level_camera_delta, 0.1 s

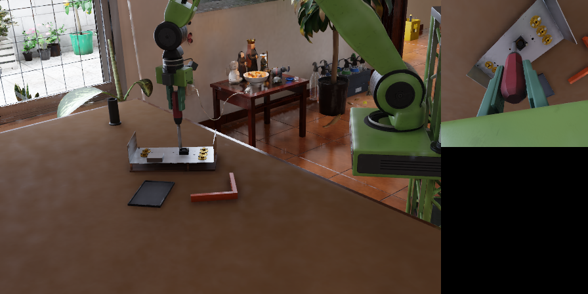R -162 548 1606, 0 100 0, 86 0 -51, 28. Base. Camera 725, -2 39 92, 100 4 0

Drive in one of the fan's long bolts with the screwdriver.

R500503500499500500472 B500500500
